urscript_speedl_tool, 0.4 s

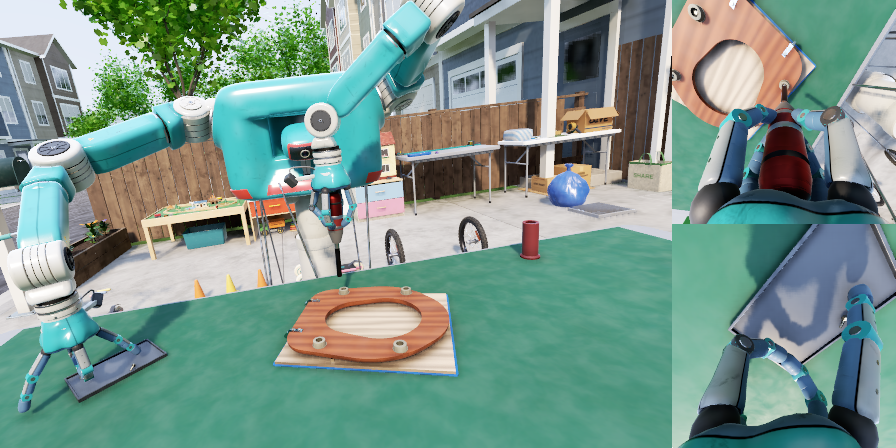R -485 364 532, 2 100 1, 75 -1 -67, 0, tips 0 -5 110, 83 0 118, 0 5 110, -85 0 116. L -24 189 745, -1 100 0, -95 -1 32, 24, tips 0 19 121, 18 0 122, 0 -18 122, -19 0 122. Base. Camera 382, -3 25 97, 99 12 0

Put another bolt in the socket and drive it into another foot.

speedl(in_tool([-0.001, 0.000, -0.061, 0.00, 0.00, 0.00]), a=5) # right
rq_move(254) # right
set_thumb([0.000, 0.000, 0.000]) # right
set_index([-0.010, 0.000, 0.004]) # right
set_middle([0.000, 0.000, 0.000]) # right
set_ring([0.010, 0.000, 0.006]) # right
speedl(in_tool([0.000, 0.000, 0.000, 0.00, 0.00, 0.00]), a=5) # left
rq_move(236) # left
set_thumb([0.000, 0.000, 0.000]) # left
set_index([0.000, 0.000, 0.000]) # left
set_middle([0.000, 0.000, 0.000]) # left
set_ring([0.000, 0.000, 0.000]) # left
set_base([0.000, 0.000, 0.000])
